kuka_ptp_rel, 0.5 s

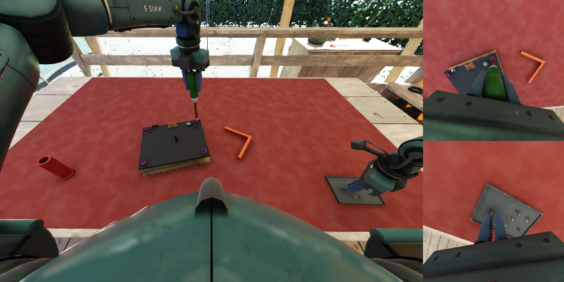R joints 101 102 -119 118 -101 75 -21, 287 -462 35, 0 0 -100, 63 -78 0, 8. L joints 113 5 -122 52 -53 83 18, 584 66 222, 0 -1 -100, -35 -94 1, 35. Torso joints 325. Base. Head 0 50. Camera 107 0 488, 64 0 -77, 0 -100 0

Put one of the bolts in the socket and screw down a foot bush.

R: PTP_REL {A1 -2.05, A2 -1.12, A3 -1.98, A4 -0.78, A5 -1.28, A6 -3.81, A7 -2.96}
R: GRIP(8.8)
L: PTP_REL {A1 -0.44, A2 0.39, A3 -0.18, A4 0.57, A5 -0.33, A6 -0.71, A7 0.07}
L: GRIP(0.9)
